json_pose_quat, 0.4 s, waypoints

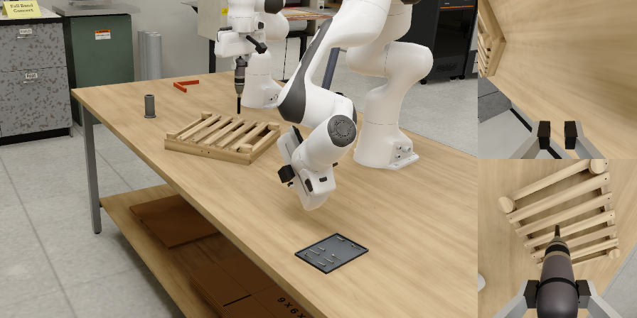R 388 27 282, 0 1 -100, 97 23 1, 35. L 520 505 87, -7 -69 -72, 1 72 -69, 13. Camera 1286 1488 658, -49 -79 -38, -86 52 3
{"right": {"position": [0.388, 0.027, 0.282], "rotation": [0.002, -0.620, -0.784, -0.006], "gripper": 0.035}, "left": {"position": [0.520, 0.505, 0.087], "rotation": [0.033, -0.016, -0.927, 0.373], "gripper": 0.013}}

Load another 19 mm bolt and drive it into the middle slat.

{"right": {"position": [0.357, -0.070, 0.274], "rotation": [0.002, -0.680, -0.734, -0.003], "gripper": 0.000}, "left": {"position": [0.544, 0.595, 0.074], "rotation": [-0.044, -0.327, -0.923, 0.199]}}
